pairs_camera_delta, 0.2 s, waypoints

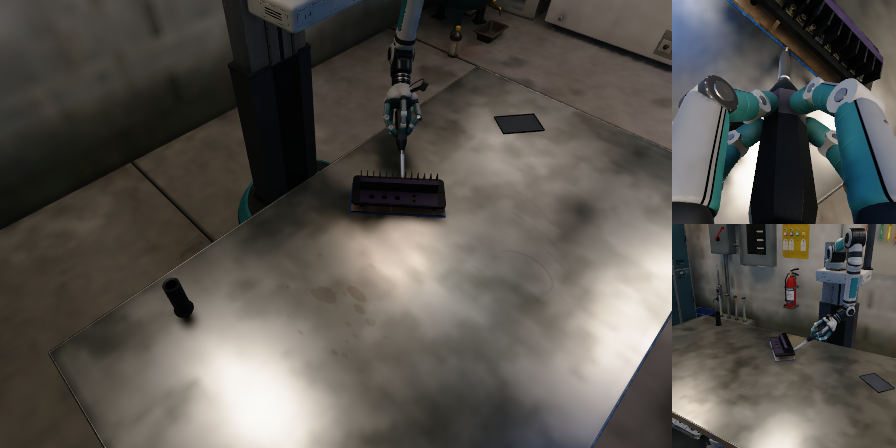R 205 -290 1396, -1 100 -8, -95 1 31, 26, tips 0 -20 144, 20 -7 145, 12 17 145, -13 17 145, -21 -7 145. Base. Camera 973, -1 -65 -76

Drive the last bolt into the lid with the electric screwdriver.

position x=+0 y=+2 z=-1 rotation rx=+0.3 ry=+0.1 rz=+0.1 grip=-15 thumb thumb_x=+1 thumb_y=+25 thumb_z=-17 index index_x=-40 index_y=+9 index_z=-34 middle middle_x=-27 middle_y=-28 middle_z=-28 ring ring_x=+28 ring_y=-28 ring_z=-31 little little_x=+40 little_y=+6 little_z=-32 | base forward=+0 left=+0 turn_left=+0.0
